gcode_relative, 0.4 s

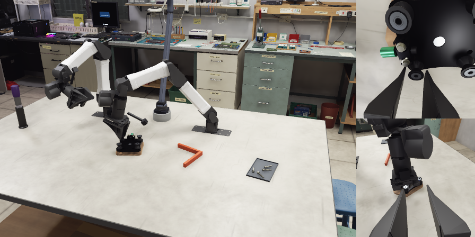R 339 -222 223, 31 89 -33, 95 -27 17, 37. L 345 -61 51, -3 -28 -96, 100 -7 -1, 33. Camera 1578 656 777, -86 -30 -41, -33 94 -1

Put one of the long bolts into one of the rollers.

T1 G91 G1 X0.3 Y-0.3 Z0.2
T2 G91 G1 X-0.7 Y0.8 Z19.0 A0.3 B0.2 C0.0 S36.7
